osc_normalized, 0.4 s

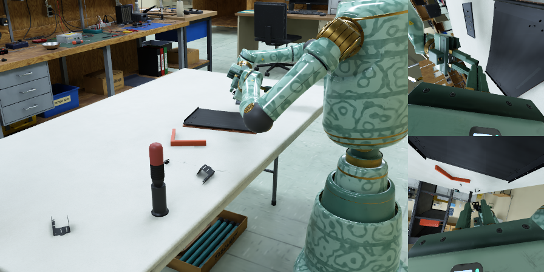R 535 -17 136, -18 88 -45, -82 -38 -42, 23. L 504 8 142, 56 -69 -46, 11 61 -79, 1. Base. Camera -249 1512 648, 48 -79 -38, -86 -52 -2

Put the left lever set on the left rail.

[0.033, -0.148, 0.089, 0.000, 0.000, 0.000, 0.59, 0.000, 0.000, 0.000, 0.000, 0.000, 0.000, 1.00, 0.000, 0.000, 0.000]
